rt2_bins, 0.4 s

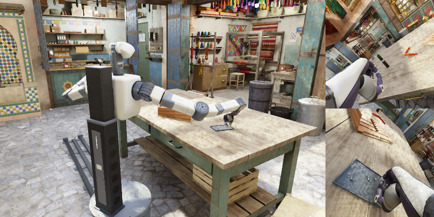R 563 -582 18, 1 0 -100, 67 74 0, 1, tips 18 35 106, 19 58 108, 6 43 74, -10 40 66, -21 39 60. L 480 461 252, 42 -7 -91, -89 16 -42, 0, tips 18 -40 106, 20 -51 108, 7 -44 64, -10 -42 57, -21 -41 52. Base. Camera -995 -1050 609, 80 54 -28, 56 -83 -1

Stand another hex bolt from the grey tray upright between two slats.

0 128 128 117 128 128 132 254 128 128 128 128 128 128 128 128 128 128 128 128 128 128 128 128 128 128 128 128 128 255 128 128 128 128 128 128 128 128 128 128 128 128 128 128 128 128 128 128
